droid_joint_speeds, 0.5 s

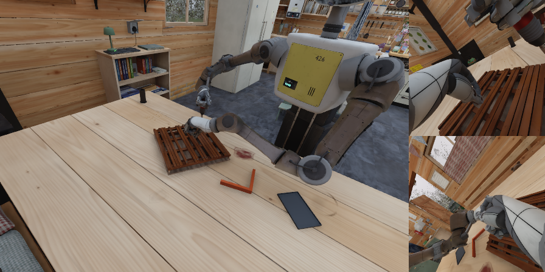R joints -12 66 -5 131 133 -28 17, 418 -218 223, -16 98 -10, 99 16 -5, 0, tips 25 84 119, 26 83 97, 6 36 62, -12 33 59. L joints 39 12 -66 99 7 -42 41, 552 -214 97, 21 -40 -89, -55 70 -45, 0, tips 19 -46 122, 20 -57 123, 7 -47 74, -11 -44 66. Torso joints 729. Base. Camera 942 409 605, -50 -65 -57, -83 56 9

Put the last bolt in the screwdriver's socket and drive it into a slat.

[-0.20, -0.34, 0.36, -0.13, 0.25, -0.40, -0.27, 1.00, 0.000, 0.000, 0.000, 0.000, 0.000, 0.000, 0.000, 0.000, 0.000, 0.000, 0.000, 0.000, 0.00, 0.00, 0.00, -0.01, 0.00, 0.01, 0.00, 1.00, 0.000, 0.000, 0.000, 0.000, 0.000, 0.000, 0.000, 0.000, 0.000, 0.000, 0.000, 0.000, 0.003, 0.000, 0.000, 0.000]
